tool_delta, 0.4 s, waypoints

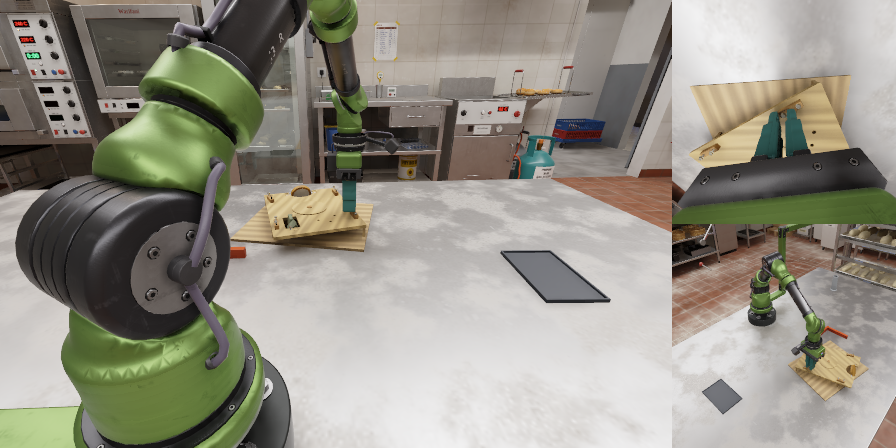R 26 255 644, 0 100 0, -7 0 -100, 11. Camera 314, -1 43 90, 100 1 0

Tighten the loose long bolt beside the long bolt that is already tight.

R501504500499500431500
